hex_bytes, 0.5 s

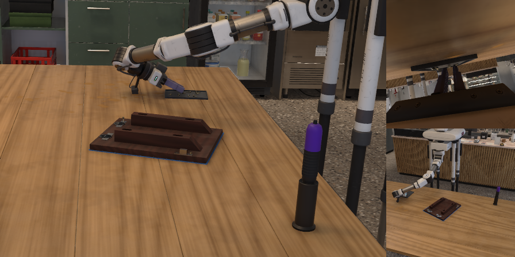R -19 568 2170, 87 47 18, -20 0 98, 13. Base. Camera 591, 1 31 95, 100 -5 0

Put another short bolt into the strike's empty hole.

8157F884F800800800E21800800800
